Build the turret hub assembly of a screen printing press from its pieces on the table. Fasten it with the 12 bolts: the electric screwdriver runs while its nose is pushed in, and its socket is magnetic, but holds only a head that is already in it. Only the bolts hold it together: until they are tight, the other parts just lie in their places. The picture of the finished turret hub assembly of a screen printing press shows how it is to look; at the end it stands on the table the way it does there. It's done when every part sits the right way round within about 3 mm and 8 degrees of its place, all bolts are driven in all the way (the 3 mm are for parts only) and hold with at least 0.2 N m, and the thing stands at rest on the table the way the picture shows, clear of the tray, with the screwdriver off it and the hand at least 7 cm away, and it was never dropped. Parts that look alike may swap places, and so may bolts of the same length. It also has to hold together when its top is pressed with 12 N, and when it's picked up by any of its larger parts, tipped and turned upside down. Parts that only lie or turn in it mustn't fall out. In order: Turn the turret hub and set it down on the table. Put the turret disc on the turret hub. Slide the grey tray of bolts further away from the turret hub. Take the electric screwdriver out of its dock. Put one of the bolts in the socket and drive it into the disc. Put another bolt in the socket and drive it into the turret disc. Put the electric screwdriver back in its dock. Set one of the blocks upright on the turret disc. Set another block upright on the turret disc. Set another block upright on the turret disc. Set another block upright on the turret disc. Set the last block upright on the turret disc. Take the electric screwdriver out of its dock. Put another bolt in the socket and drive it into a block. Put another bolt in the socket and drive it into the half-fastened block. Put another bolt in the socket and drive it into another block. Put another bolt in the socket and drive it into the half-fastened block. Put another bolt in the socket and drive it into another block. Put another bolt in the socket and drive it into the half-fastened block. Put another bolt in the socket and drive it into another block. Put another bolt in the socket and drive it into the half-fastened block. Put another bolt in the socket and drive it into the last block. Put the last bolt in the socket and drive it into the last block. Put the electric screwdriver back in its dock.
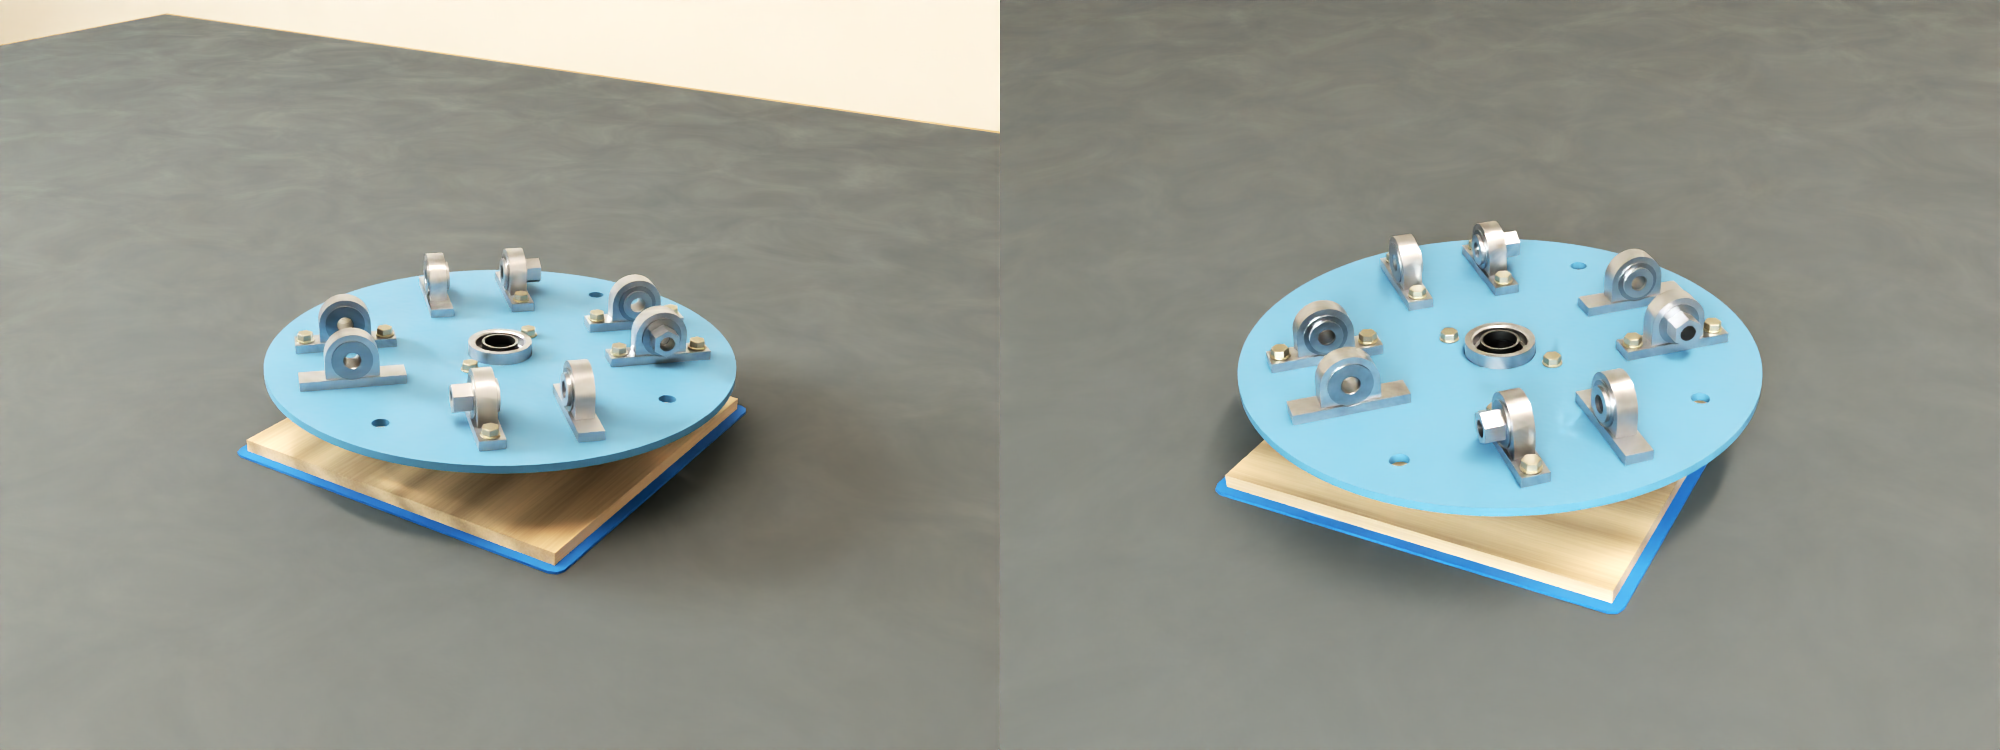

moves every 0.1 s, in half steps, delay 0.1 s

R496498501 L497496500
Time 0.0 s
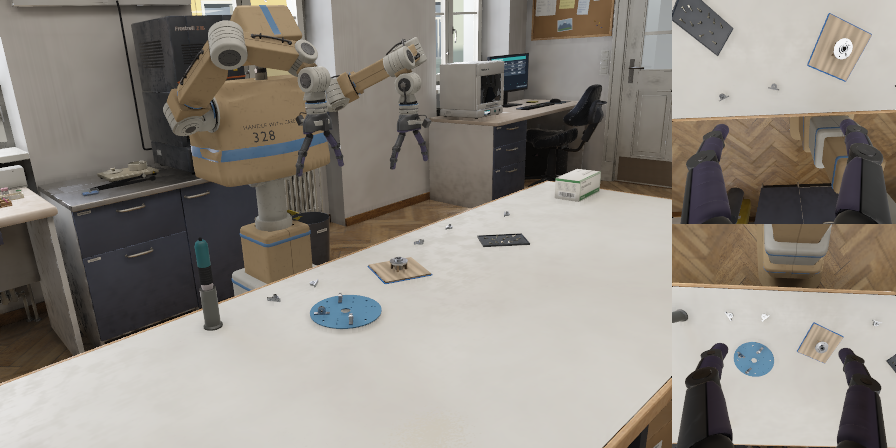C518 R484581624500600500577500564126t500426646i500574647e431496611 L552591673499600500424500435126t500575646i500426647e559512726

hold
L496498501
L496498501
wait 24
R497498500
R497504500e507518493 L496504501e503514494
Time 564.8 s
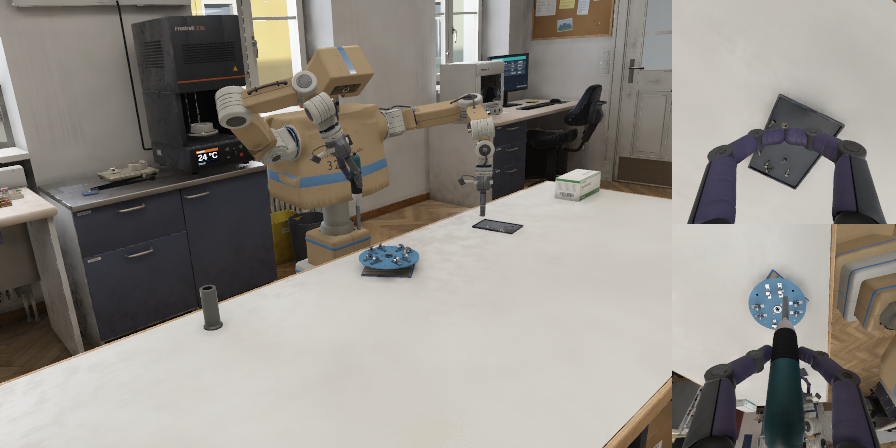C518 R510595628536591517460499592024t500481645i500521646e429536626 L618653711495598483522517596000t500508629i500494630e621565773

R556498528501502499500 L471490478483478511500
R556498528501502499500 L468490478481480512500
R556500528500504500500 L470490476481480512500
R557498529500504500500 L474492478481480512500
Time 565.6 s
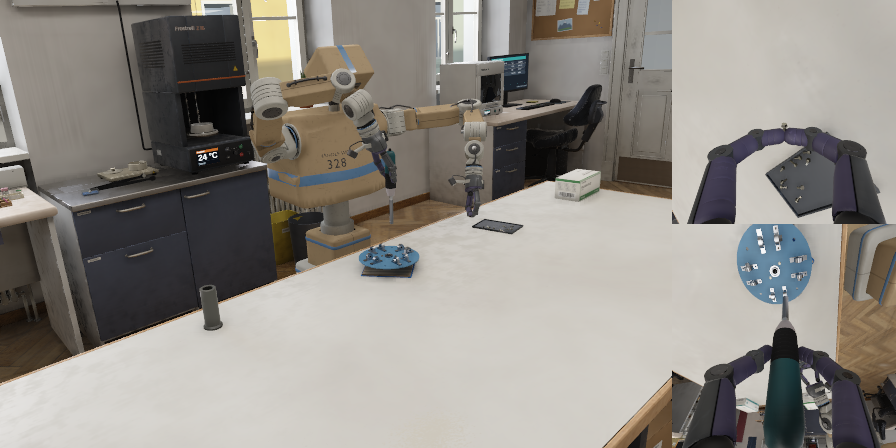C518 R536596640536592517463497593024t500481645i500521646e454532628 L606650700489589456486542590000t500508629i500494630e621570782

R554498526501502499500 L473492476482480516500
R553498525500502500500 L471490478482482516500i500503499
R553498525500504500500 L471492480484482515500e498512510
R553498525 L472492479484482518500
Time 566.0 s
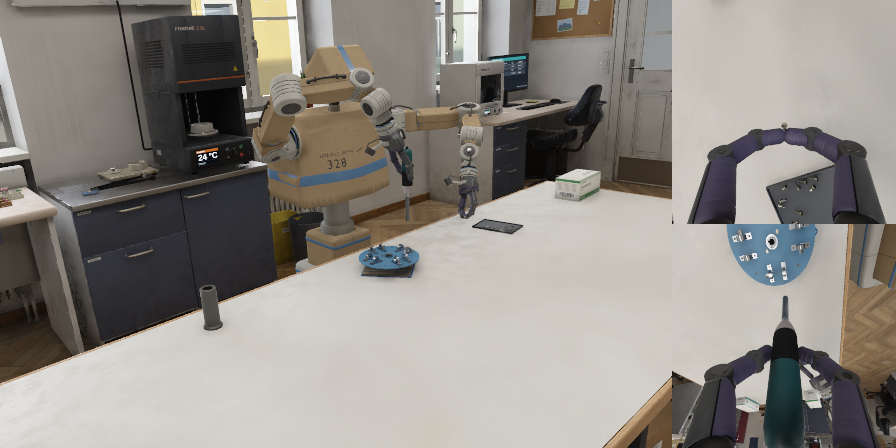C518 R548596646535592517464496593024t500481645i500521646e466531634 L601648695486582444469550581000t500508629i500494630e621574785

R547498522 L474490478484484518500
R542500521500502500500 L473492476482484519500
R535496517 L470492476482484519500
R525496515 L470492476484484521500
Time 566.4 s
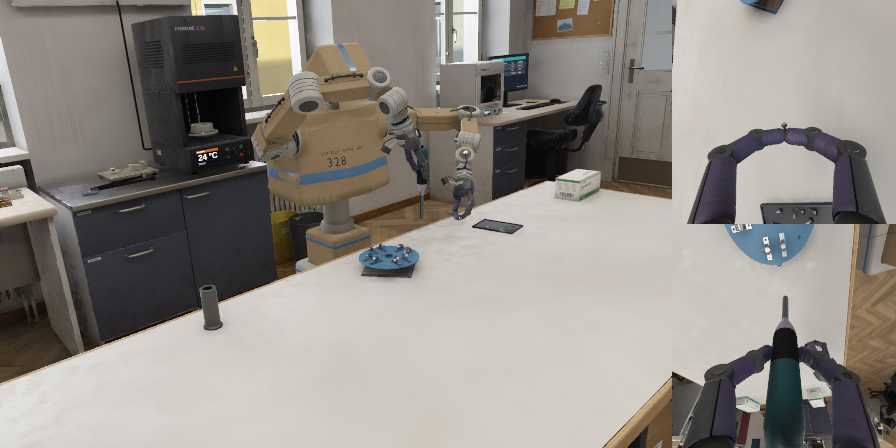C518 R560597650535592517466496594024t500481645i500521646e477531640 L595647689484573433452553569000t500508629i500494630e620577787

R515496510 L471492475484486521500
R508496506 L471492475484486521500
R504496502 L471492478484486521500
R501498501 L471492478484486521500e500522492
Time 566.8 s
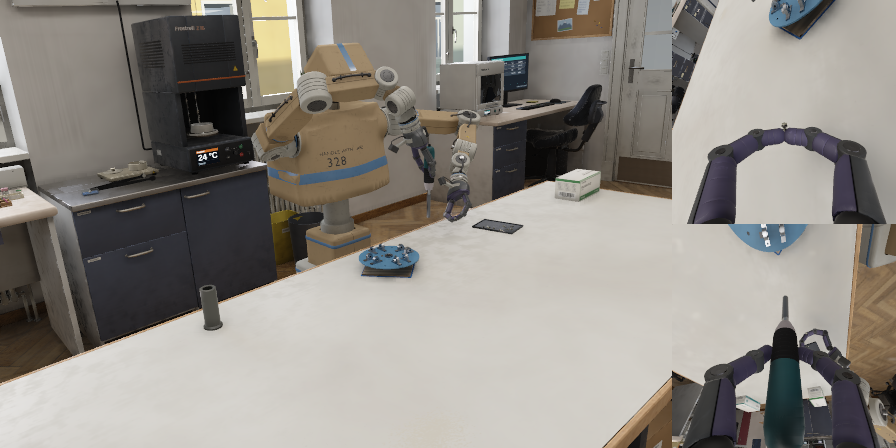C518 R564597653535592516466496594024t500481645i500521646e482531643 L590645683482562423436552557000t500508629i500494630e620582787

L471492478485488522500
R496496501500502500500 L473492476485490522500
L471492478485490522500
L470494476484490523500
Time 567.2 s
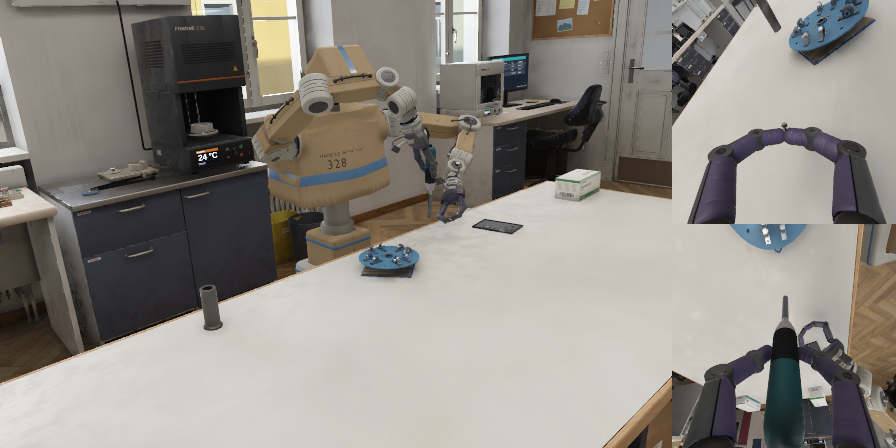C518 R565597653535592516467496594024t500481645i500521646e482532644 L584644678480550415423546545000t500508629i500494630e620587785

L473492476484490523500
L471492475484490523500
L473494476486492524500
L470492476485492525500
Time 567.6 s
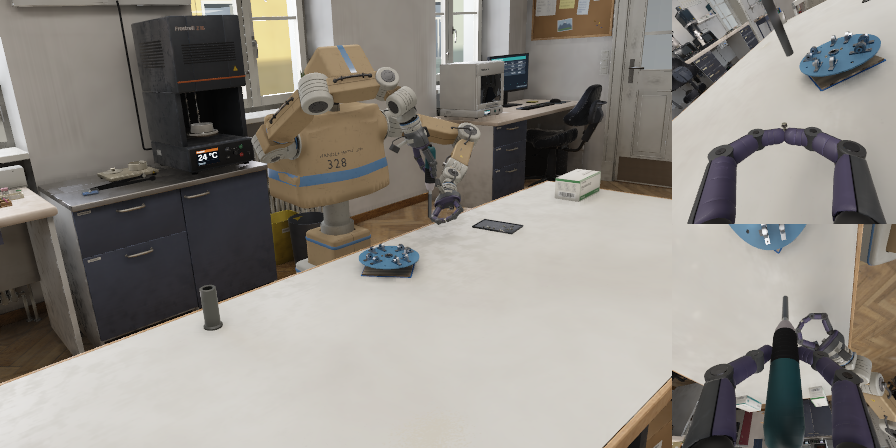C518 R565597653535592516467496594024t500481645i500521646e482532644 L579642672479536409413536534000t500508629i500494630e618595782

L470492476485492525500
L470494476485494525500
L470494476485496525500
L471492475484496523500
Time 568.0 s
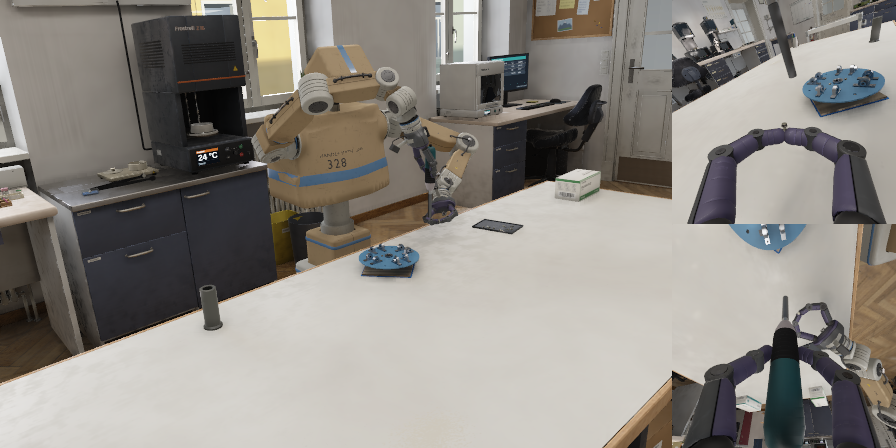C518 R565597653535592516467496594024t500481645i500521646e482532644 L573641667478522405406522526000t500508629i500494630e615604777

L471492475486496524500e479538468
L473494473488496522500
L474494472488496519500
L477496472490498515500
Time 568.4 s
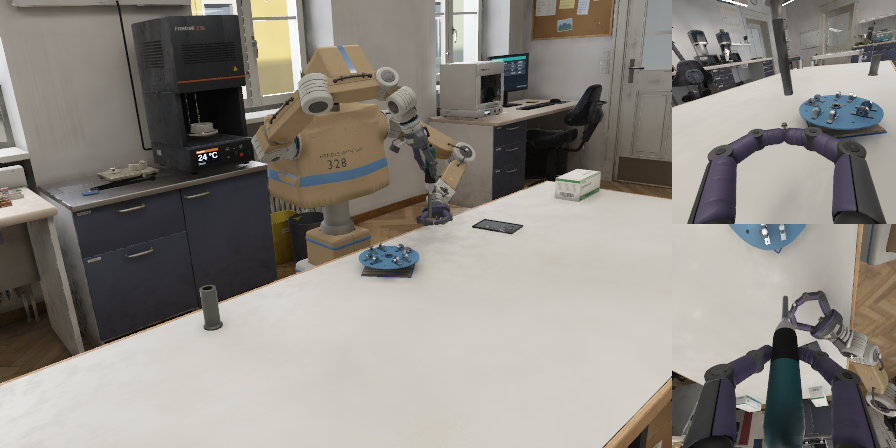C518 R565597653535592516467496594024t500481645i500521646e482533644 L567640661478508403403507523000t500508629i500494630e610612772

L481496471492498512500
L488496475
L491496481
L493496487499500501500
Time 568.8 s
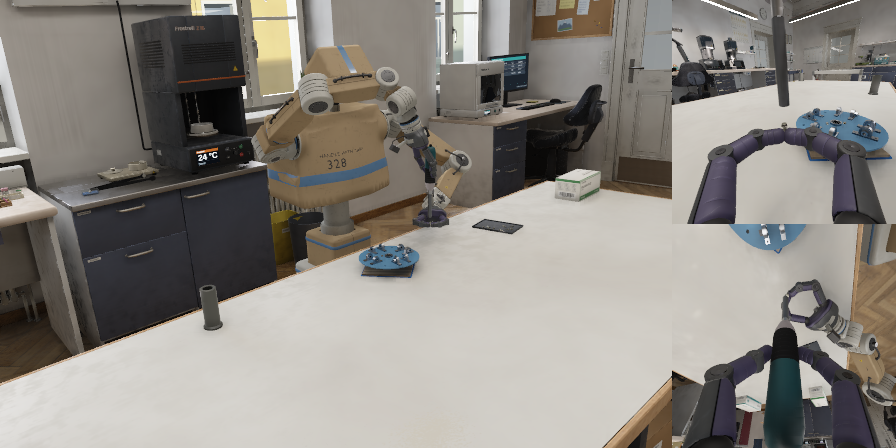C518 R565597653535592516467496594024t500481645i500521646e482532644 L564639655479501402402499521000t500508629i500494630e606618766

hold
L496498498
L497498500
hold
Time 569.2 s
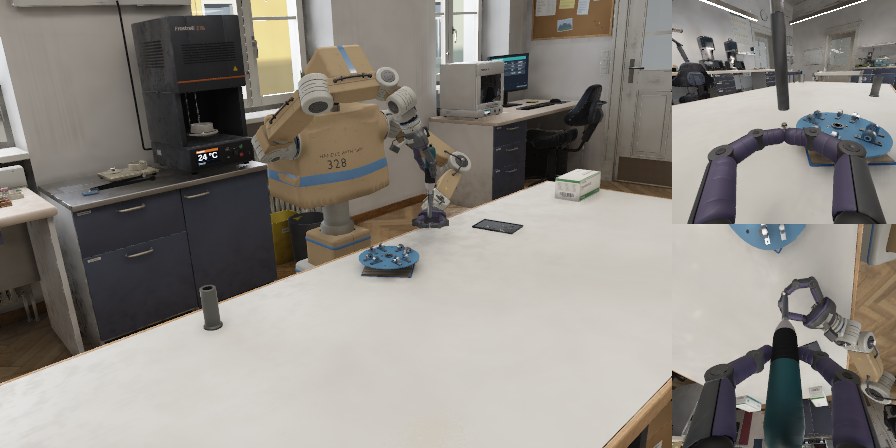C518 R565597653535592516467496594024t500481645i500521646e482532644 L563639653479500402402499521000t500508629i500494630e605618765

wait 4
Rt500527488
hold
hold
Rt500527487
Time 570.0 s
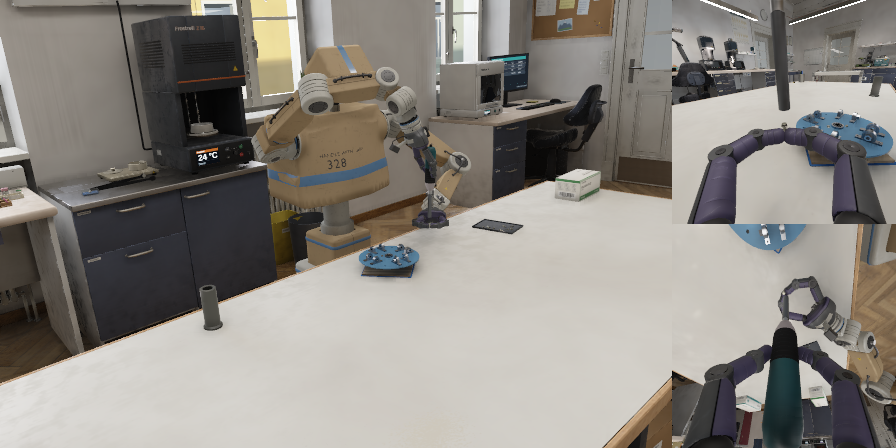C518 R565597653535592516467496594024t500480646i500521645e482532644 L563639653479500402402499521000t500508629i500494630e605618765

hold
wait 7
Rt500528486 L497494503500500497500
L498488507499500493500
L500484508498500489500
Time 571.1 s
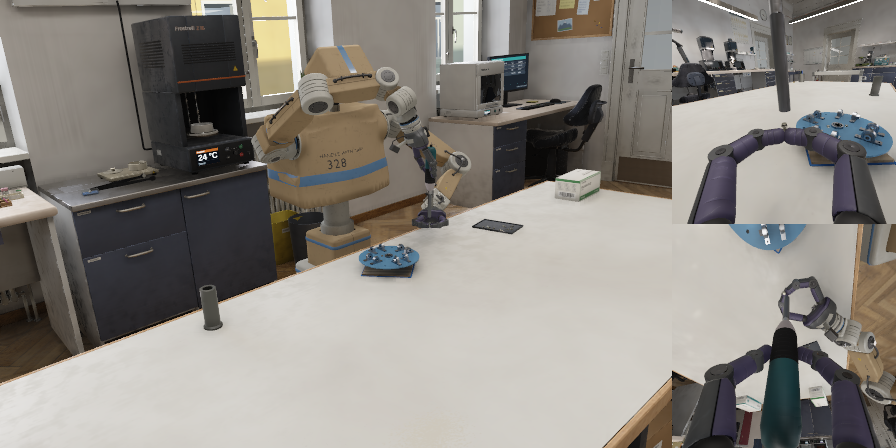C518 R565597653535592516467496594024t500480646i500521645e482533644 L563638653479500402402500521000t500508629i500494630e605618765

L500482503495500480500
L500484500494500470500e509484492
L500486500491500464500
L500490500491500467500
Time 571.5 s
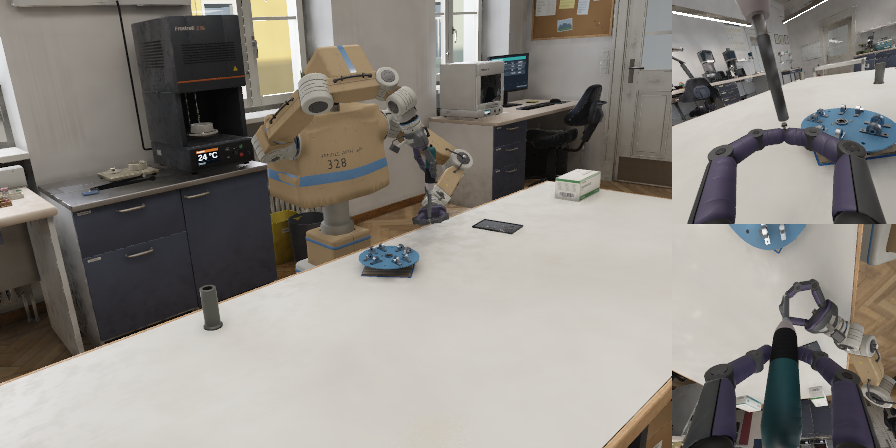C518 R565597653535592516467496594024t500480646i500521645e482532644 L564636654479500402404518521000t500508629i500494630e607616765

L499494501496500481500
L499496501
hold
hold
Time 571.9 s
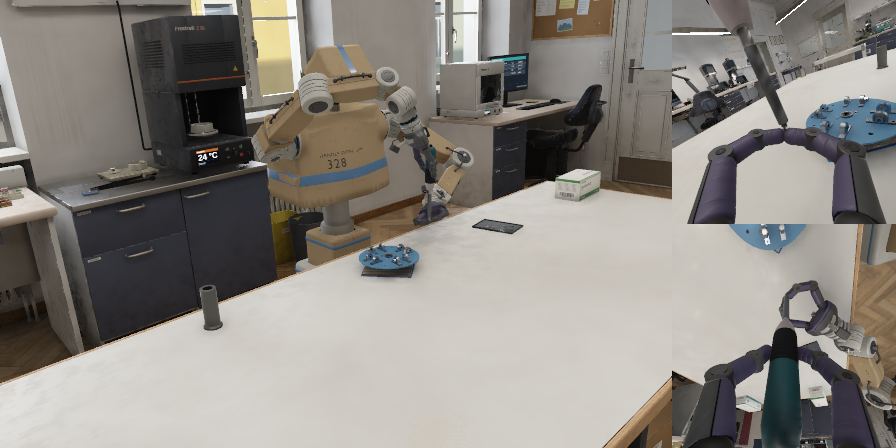C518 R565597653535592516467496594024t500480646i500521645e482532644 L564635654479500402407529520000t500508629i500494630e608615765

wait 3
L497496500497500494500
L497494500496500487500
Ri500460477 L496494501498500489500
L497494500t500496497i500503499
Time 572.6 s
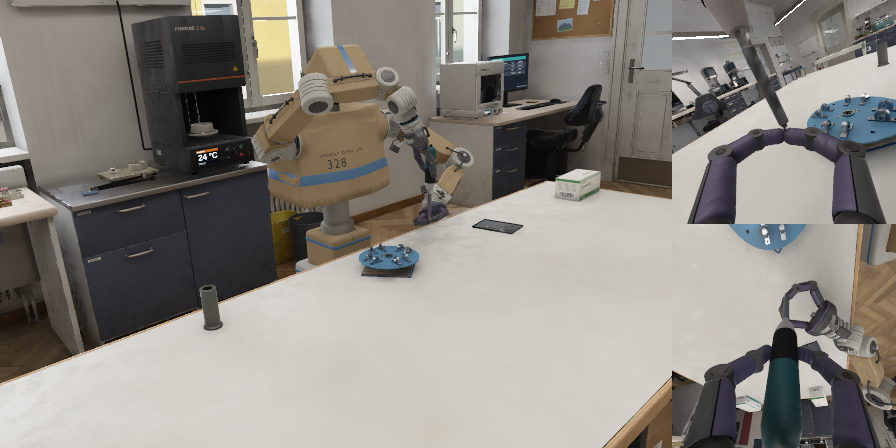C518 R565597653535592516467496594024t500480646i500521645e482532644 L564635654479500402408534519000t500508629i500494630e608615765

L500494500499500499500
L500494500
L500494500
L501496499
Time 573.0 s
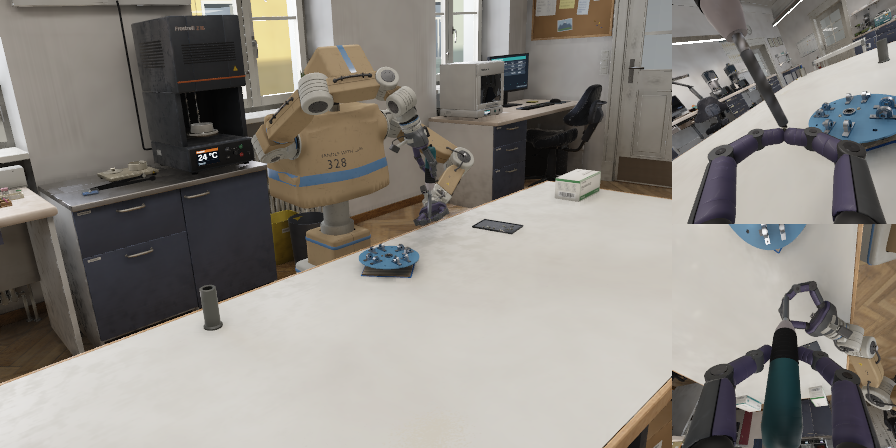C518 R565597653535592516467496594024t500480646i500521645e482532644 L564634654479500402409536519000t500507629i500494631e608614765

L500496500504500513500
L496496501506500530500
L491496502507500537500e497504497
L490498501510500537500
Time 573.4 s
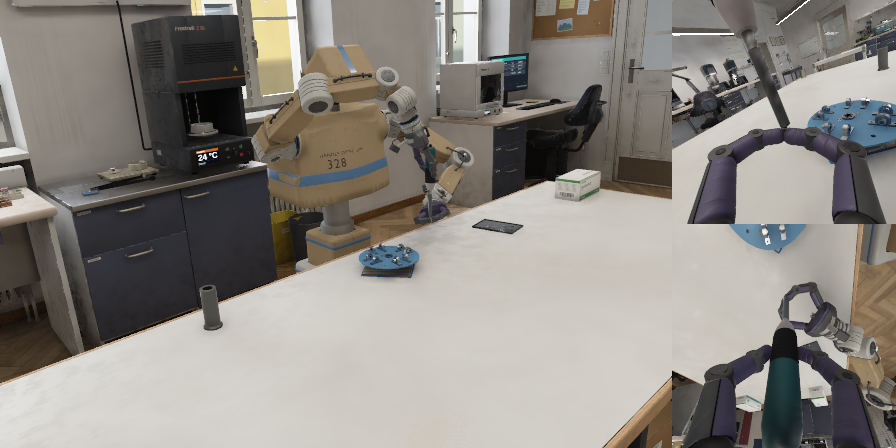C518 R565597653535592516467496594024t500480646i500521645e482532644 L564634654479499402405522520000t500507629i500494631e608615765

L490498501510500537500t500497498
L491500502509500536500t500499500i500505497
L493500504506500530500
L494498503505500523500i500505497
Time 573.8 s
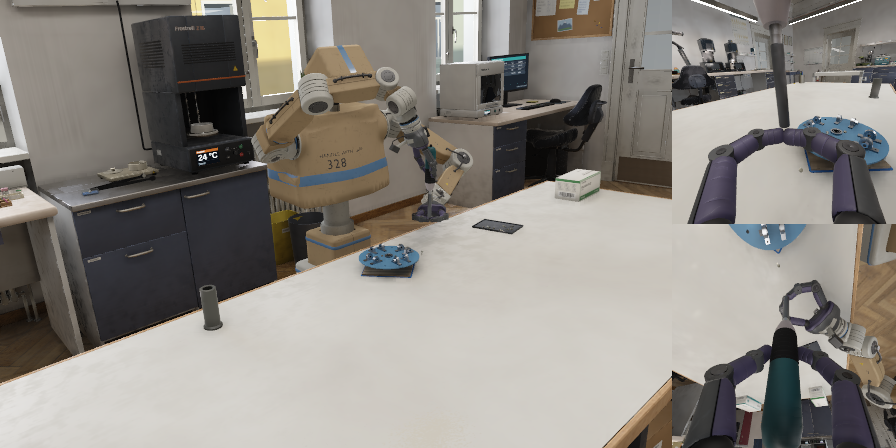C518 R565597653535592516467496594024t500480646i500521645e482532644 L563634654479500402402497521000t500506628i500495631e607616766

L497496500500500503500
L500496500495500480500
L500494500497500479500
L499492499499500490500
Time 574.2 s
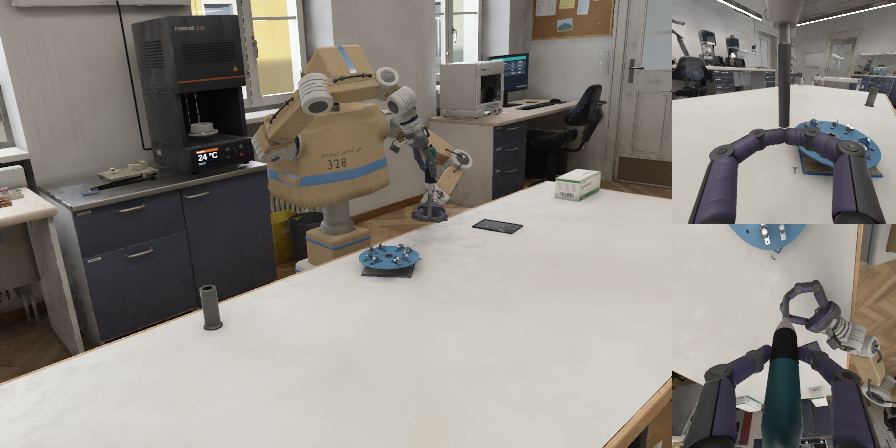C518 R565597653535592516467496594024t500480646i500521645e482532644 L563634654479500402402494521000t500507629i500496630e607616766

L497490500
hold
hold
hold
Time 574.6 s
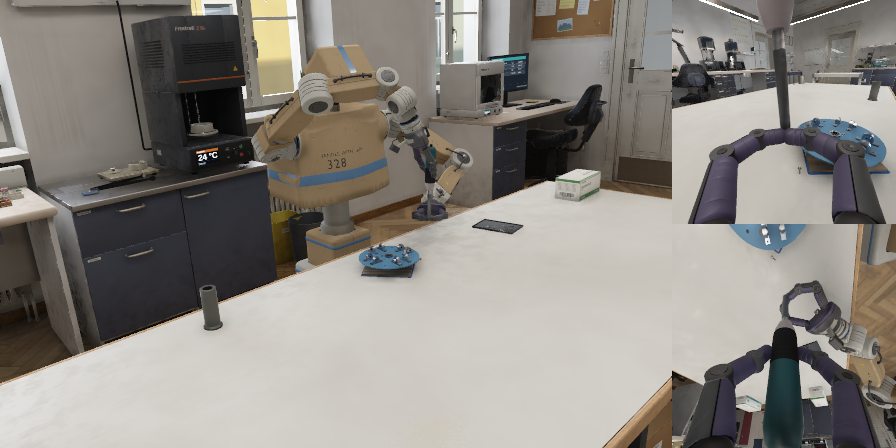C518 R565597653535592516467496594024t500480646i500521645e482532644 L563633654479500402402498521000t500507629i500495630e607616766

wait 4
Lt500499500i500503498
Li500502499
L497498500i500501499
L496502501t500500501
L496504501i500501499
L499506501
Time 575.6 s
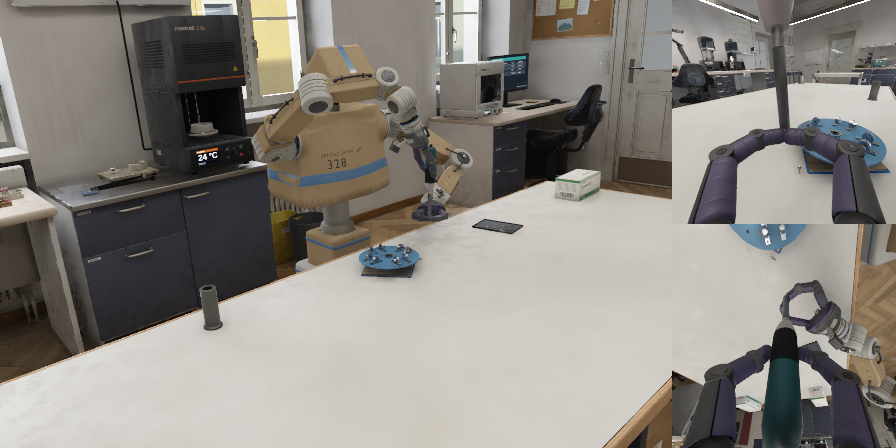C518 R565597653535592516467496594024t500480646i500521645e482532644 L563634654479500402402498521000t500507629i500495631e607616766

L499506501
L499508501i500501499
L497510500
L497508500
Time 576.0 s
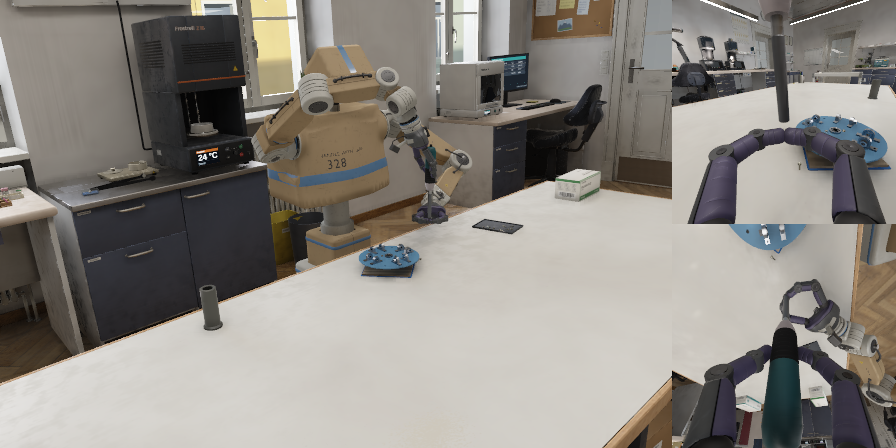C518 R565597653535592516467496594024t500480646i500521645e482532644 L563636654479500402402498521000t500507630i500495631e606617766

L499506501
L499506501
Le499498493
L497500500
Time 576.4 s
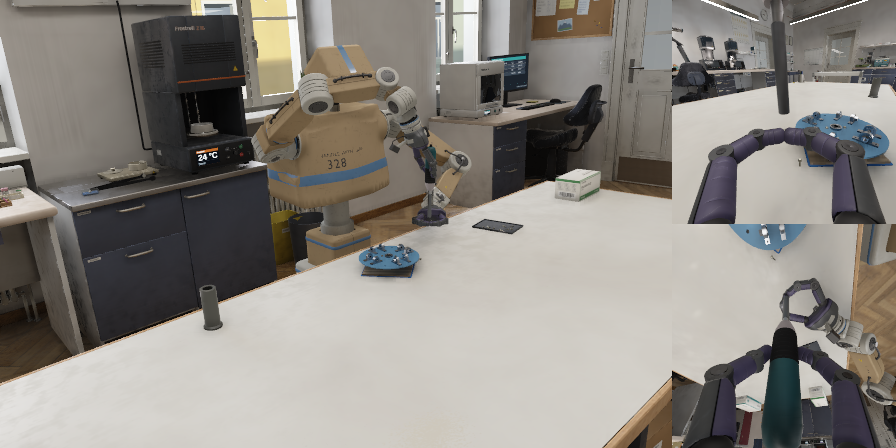C518 R565597653535592516467496594024t500480646i500521645e482532644 L563638654479500402402498521000t500507630i500494631e606618766

hold
hold
hold
hold
hold
hold
hold
hold
hold
hold
hold
hold
hold
hold
Rt500528486
hold
hold
hold
hold
hold
hold
hold
hold
hold
hold
hold
hold
Ri500460478
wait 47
L497496503
L501498516
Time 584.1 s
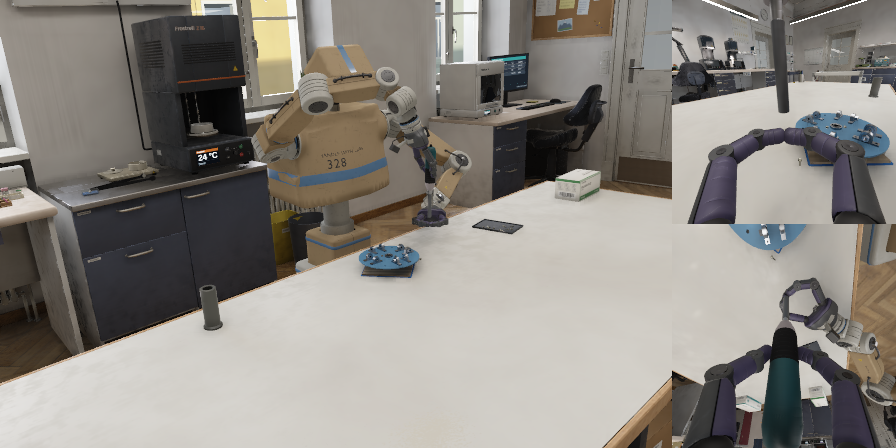C518 R565597653535592516467496594024t500480646i500521645e482532644 L563638654479500402402498521000t500507630i500494631e606617765

L504500534
L508500544
L507500546
L504496540
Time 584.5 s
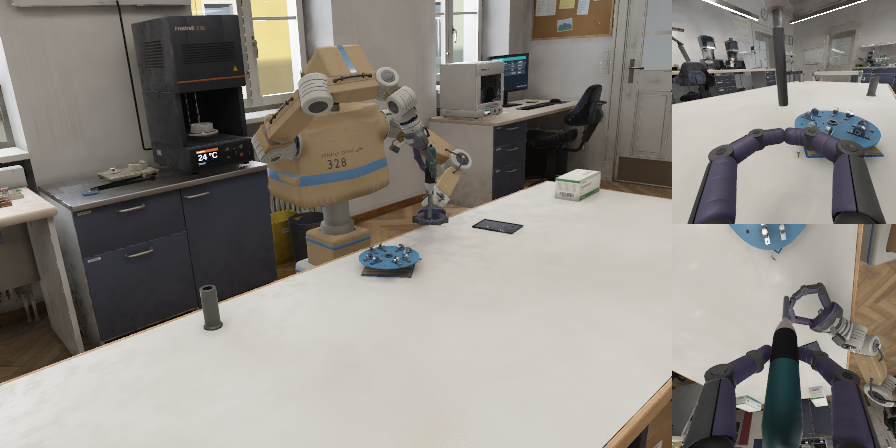C518 R565597653535592516467496594024t500480646i500521645e482532644 L565638660479500402402498521000t500507630i500494631e607617771

L502490528
L501488516
L500486506
hold
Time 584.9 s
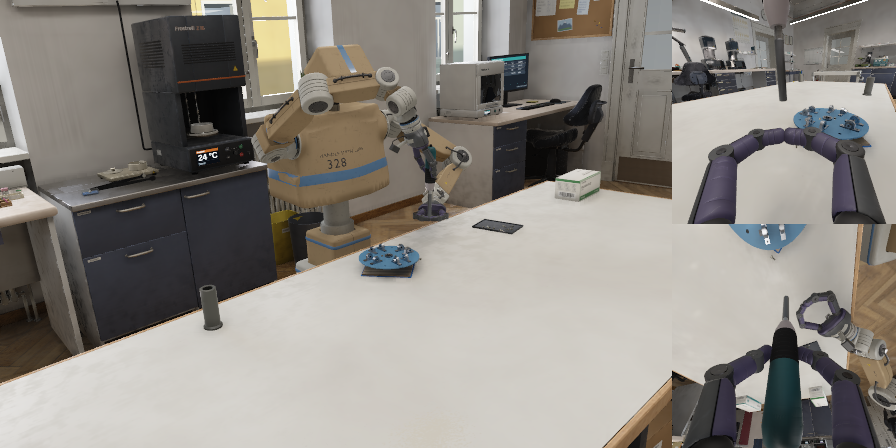C518 R565597653535592516467496594024t500480646i500521645e482532644 L566637666479500402402498521000t500507630i500494631e609615777

hold
hold
hold
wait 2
B500493500
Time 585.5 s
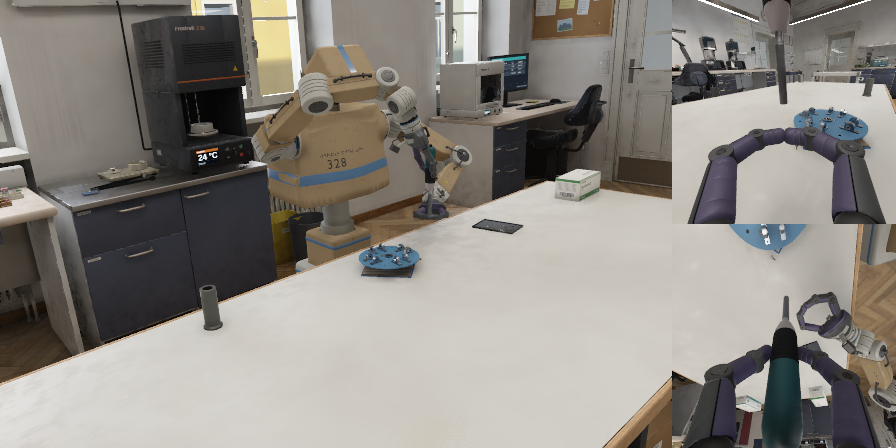C518 R565597653535592516467496594024t500480646i500521645e482532644 L566636667479500402402498521000t500507630i500494631e609615777

B500481500
B500467500
B500456501
R493496498t500529485i500461478 B499447501
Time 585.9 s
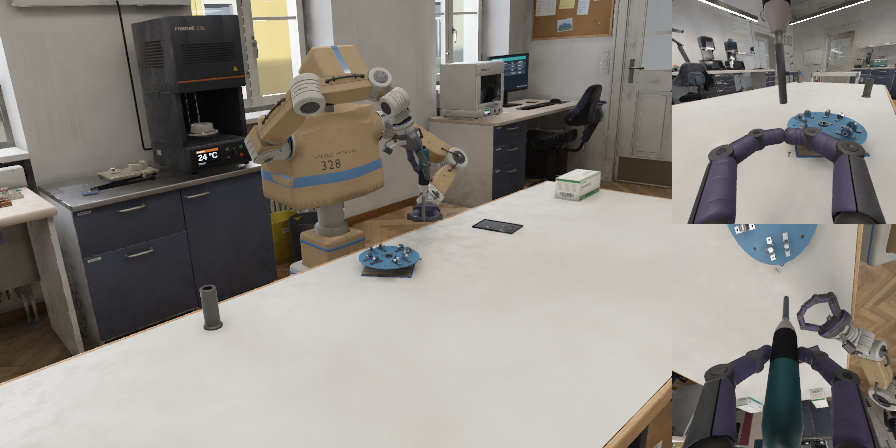C518 R557597646535592516467496594024t500480646i500521645e476532639 L558636660479500402402498521000t500507630i500494631e603615772

B499442500
B500438501
B500438501
Rt500528486 B499442500
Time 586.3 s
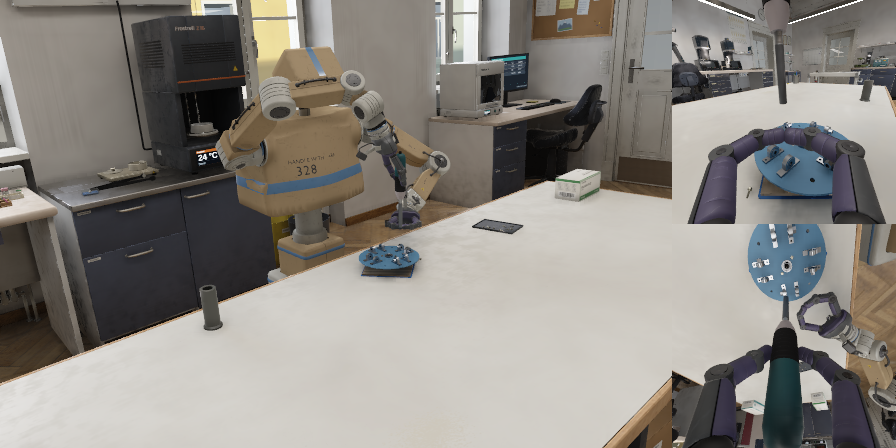C518 R538597631535592516467496594024t500481645i500521645e458532624 L539636644479500402402498521000t500507630i500494631e584615757

B499451500
B500461501
B500474500
B500487500
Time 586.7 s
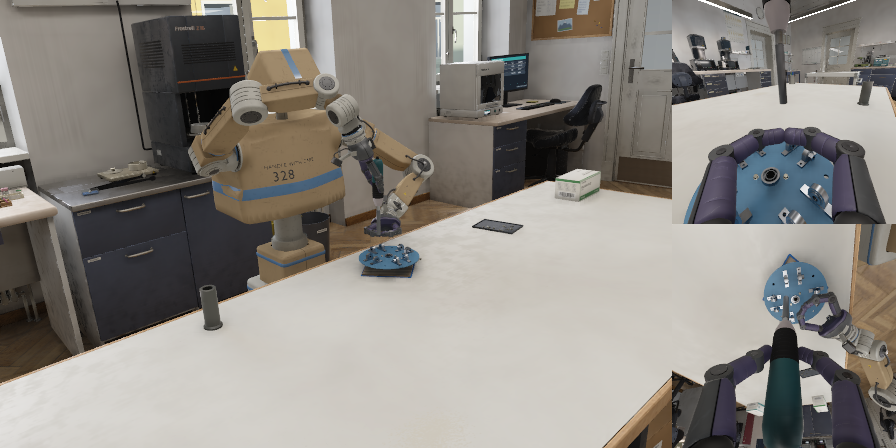C518 R522597618536592516467496594024t500480646i500521645e442532610 L523636632480500402402498520000t500507630i500494631e567615744

hold
hold
hold
hold
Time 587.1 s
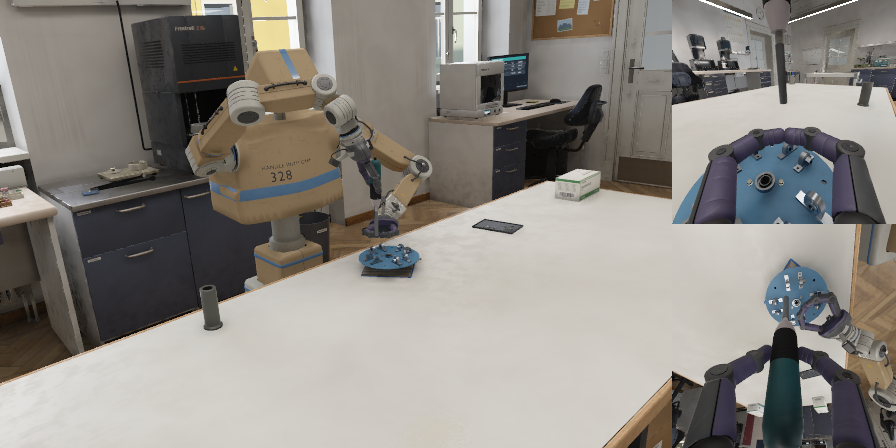C518 R522597617535592516467496594024t500480646i500521645e439532608 L523636631480500402402498520000t500507630i500494631e565615742

hold
hold
hold
hold
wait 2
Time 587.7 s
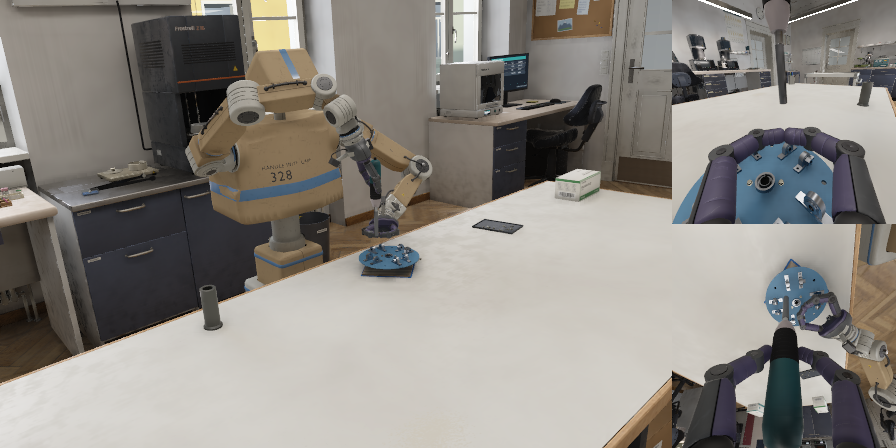C518 R522597617535592516467496594024t500480646i500521645e439532608 L522636631480500402402498520000t500507630i500494631e565615742

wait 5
L503496503501500499500
L519496512509500492500t500502500i500499499
L537494523518502487500t500504500i500496500
L555492533526502481500t500505500i500494500
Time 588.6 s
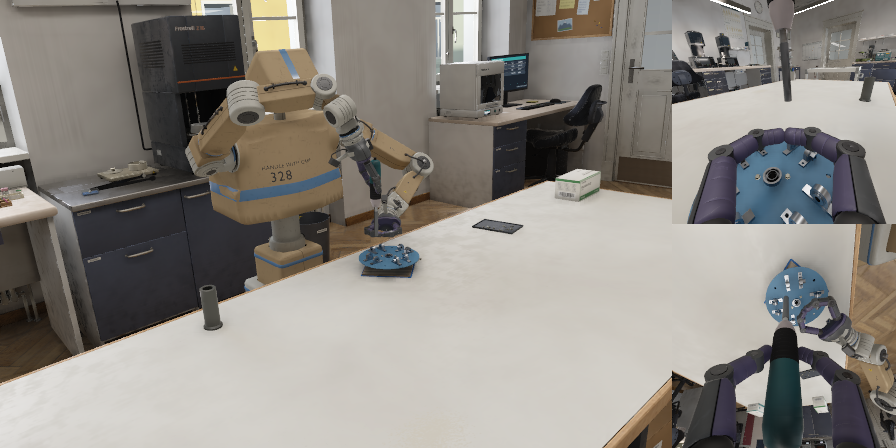C518 R522597617535592516467496594024t500480646i500521645e439532608 L526636633480505402402501520000t500508630i500494630e566612743

L571492541535504473500
L578492543545508466500
L576494541554512461500
L571496535561516460500e523398490
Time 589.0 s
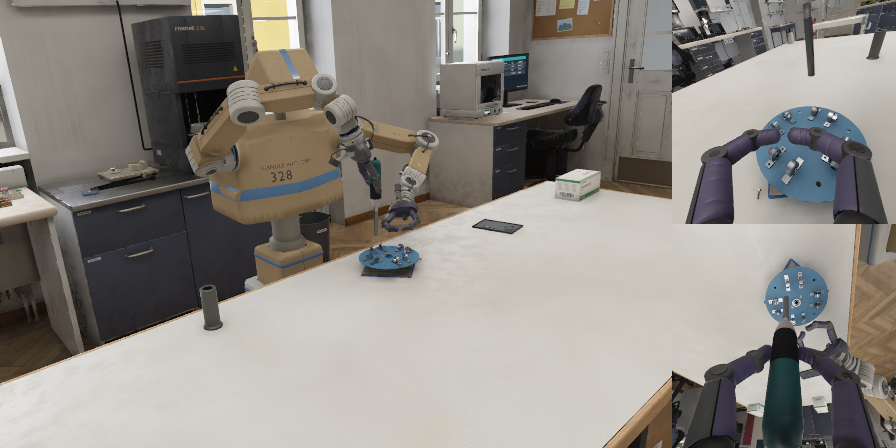C518 R522597617535592516467496594024t500480646i500521645e439532608 L541636641480536409405514527007t500512630i500489631e573594753

L567494528565518459500
L559496519567520460500
Ri500461479 L545494510567524463500
L530494503568526464500
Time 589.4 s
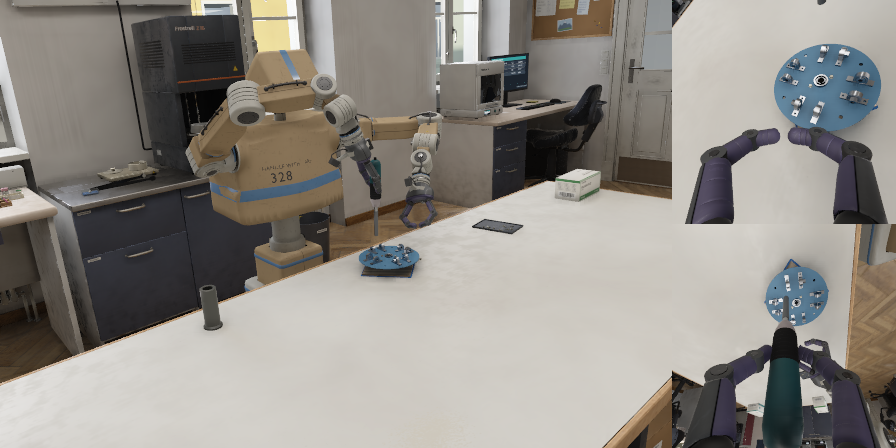C518 R522597617535592516467496594024t500480646i500521645e439533608 L554638647485577438416524549007t500512630i500488631e577575746

L516496496566526469500e467420337
Re506500500 L496498487562526475500
L482500481556524481500e425446343
L477516481546520485500e419466365
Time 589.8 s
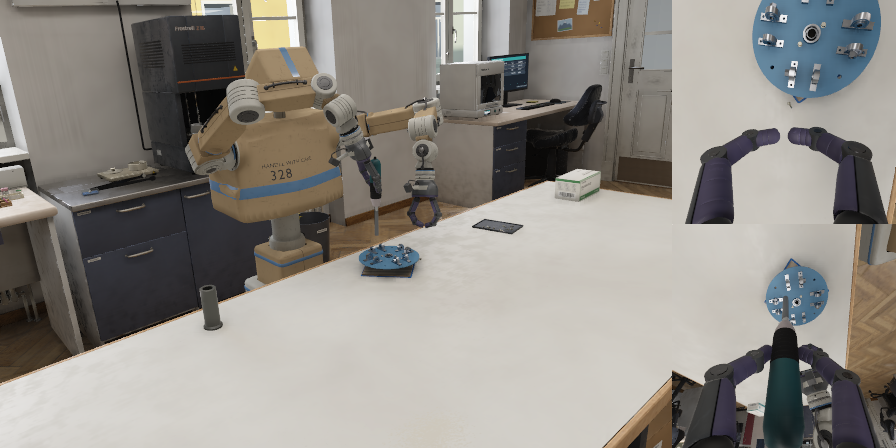C518 R522597617535592516467496594024t500481646i500521646e439532608 L557639647495598480432511573007t500512630i500488631e572560717

Ri500460478 L482522481530514488500
L488532490516508494500
L493534498
L496526501
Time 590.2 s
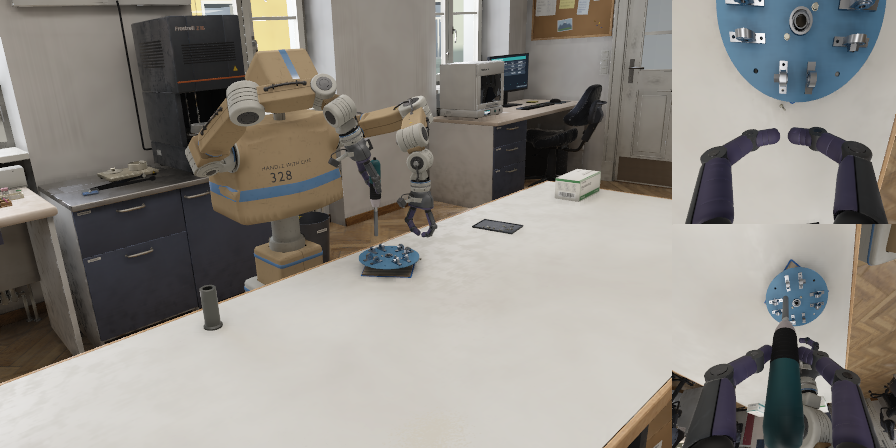C518 R521597617535592516467496594024t500481646i500521646e439532608 L555645644500600500439500580007t500512630i500488631e559557696

L497516503
hold
hold
L496498501
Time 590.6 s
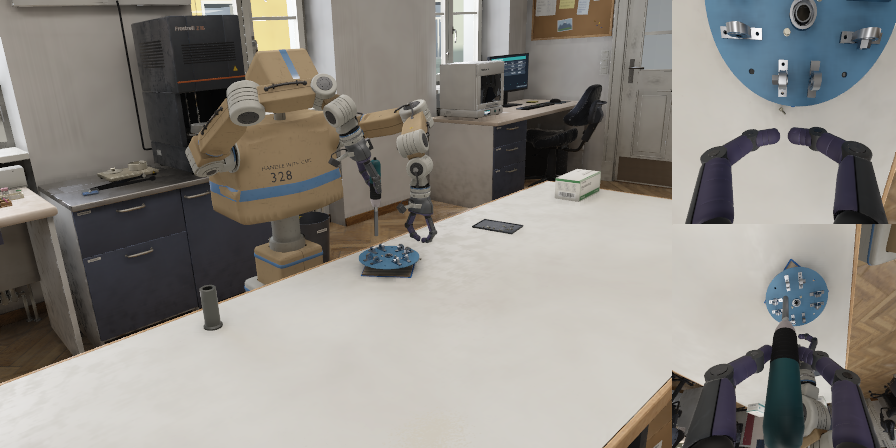C518 R522597617535592516467496594024t500481646i500521646e439532608 L555648644500600500439500580007t500512630i500488631e559560695

hold
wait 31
L499508501
L499522501
L496528501
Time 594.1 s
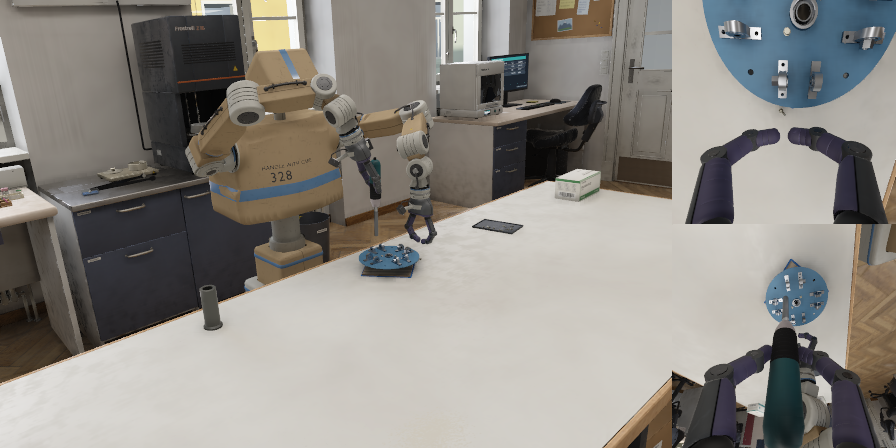C518 R522597617535592516467496594024t500481646i500521646e439532608 L555650644500600500439500580007t500512630i500488631e559560695

L497524500
L499518501
L497510500
Rt500529485 L497504500
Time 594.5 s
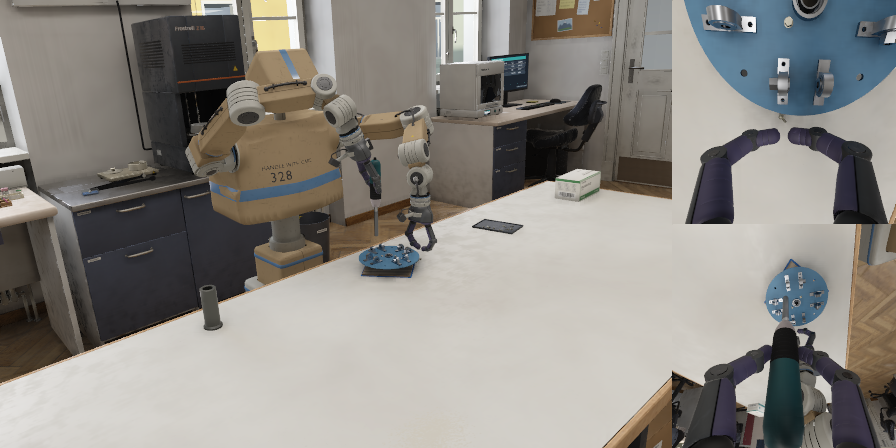C518 R522597617535592516467496594024t500481646i500521646e439533608 L555655644500600500439500580007t500512630i500488631e559564694

hold
hold
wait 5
L497504503
L496516501
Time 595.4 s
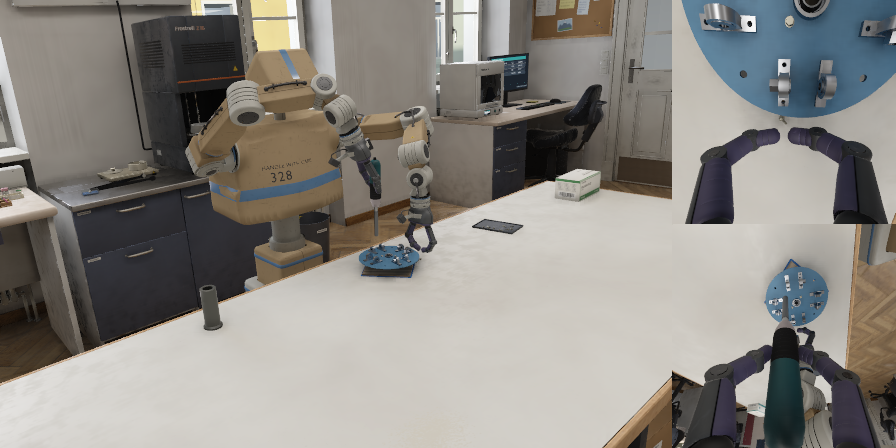C518 R522597617535592516467496594024t500481645i500521646e439532608 L555656644500600500439500580007t500512630i500488631e559565694

L497522500
L499520501
L497514503
L497510503
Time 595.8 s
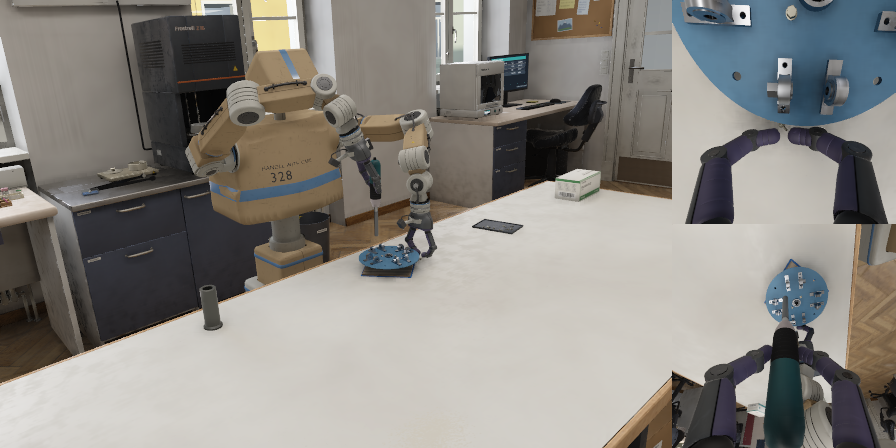C518 R522597617535592516467496594024t500481645i500521646e439533608 L554661644500600500439500580007t500512630i500488631e559568693

L499508501
L500506503e493502493
Re504502502 L499502501500498500500
L499500501e495502494
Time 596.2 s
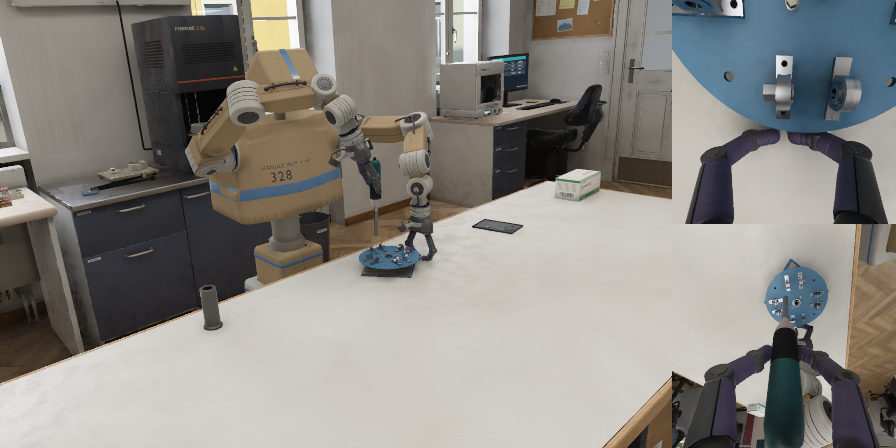C518 R522597617535592516467496594024t500481645i500521646e439532608 L554663644500600500440500580007t500512630i500488630e559569692

hold
hold
Lt500500501
hold
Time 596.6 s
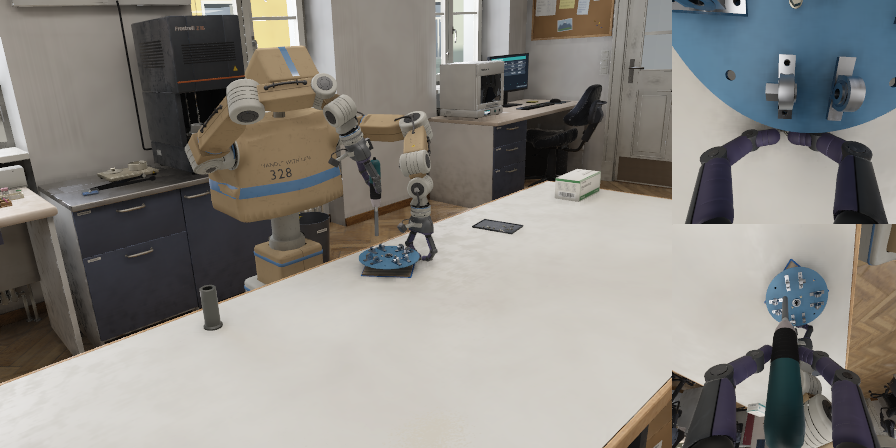C518 R522597617535592516467496594024t500481645i500521646e439532607 L555663644500600500439500579007t500512629i500488630e559569692

hold
L496498504
Li500501501
Lt500501501
